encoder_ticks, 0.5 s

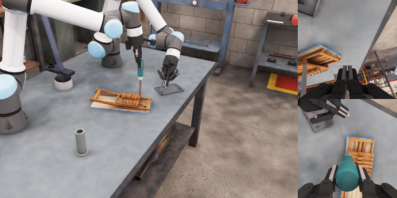R joints 39 15 94 120 91 13, 468 70 226, 15 8 -99, 44 -90 -1, 34. L joints -4 19 121 144 44 79, 584 149 107, 10 -72 -69, 98 -6 21, 2. Camera 1077 -1069 772, -38 78 -51, 89 45 3
2487,2221,3116,3408,3085,2192,34,2001,2264,3424,3691,2547,2947,2

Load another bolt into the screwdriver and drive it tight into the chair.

2486,2221,3121,3413,3083,2193,0,2001,2264,3424,3691,2547,2947,0
